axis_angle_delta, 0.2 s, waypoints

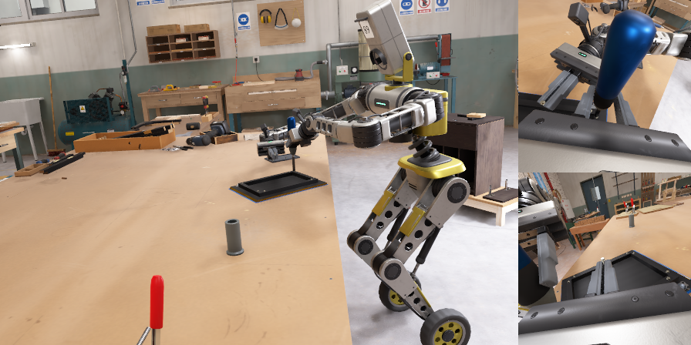R 523 -99 109, 9 99 -12, 100 -9 0, 2. L 437 -132 142, 21 -84 -50, -97 -23 -1, 34. Base. Camera 937 1622 521, -19 -95 -26, -97 22 -8

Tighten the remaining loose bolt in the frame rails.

right position: 0.0 0.0 -0.1; gripper: 0.4
left position: -0.1 0.2 -1.1; rotation: 0.67 0.68 0.31 1.5; gripper: 2.4
base: 0.0 0.0 0.0
